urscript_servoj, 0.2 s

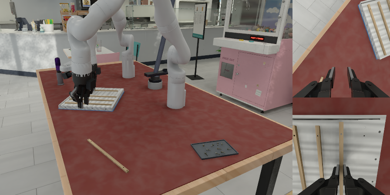R joints 50 40 16 100 -16 42 -59, 425 -24 62, -1 1 -100, -55 -83 0, 8. L joints -24 40 -20 87 -1 57 63, 564 369 136, 0 -24 -97, -80 -58 14, 30. Camera 730 1251 489, -44 -82 -36, -88 47 0
servoj([0.8685, 0.7063, 0.2779, 1.7373, -0.2829, 0.7390, -1.0307]) # right
rq_move(231) # right
servoj([-0.4267, 0.6947, -0.3460, 1.5176, -0.0154, 0.9933, 1.0919]) # left
rq_move(165) # left

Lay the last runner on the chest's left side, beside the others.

servoj([0.8755, 0.7182, 0.2795, 1.7398, -0.2827, 0.7268, -1.0383]) # right
rq_move(255) # right
servoj([-0.4285, 0.7255, -0.3238, 1.4954, 0.1036, 0.9747, 1.2105]) # left
